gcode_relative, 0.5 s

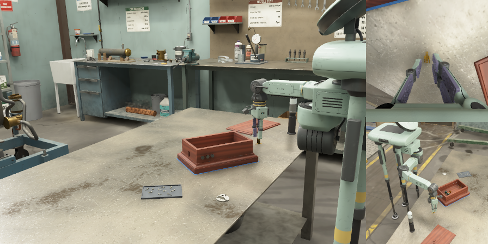R 619 -462 811, 0 0 -100, 72 -70 0, 25. Base. Camera -36 1133 1359, 55 -79 -27, -82 -57 -3

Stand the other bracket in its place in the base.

G91 G1 X0.0 Y-0.1 Z-8.4 A0.0 B0.0 C-0.5 S25.3
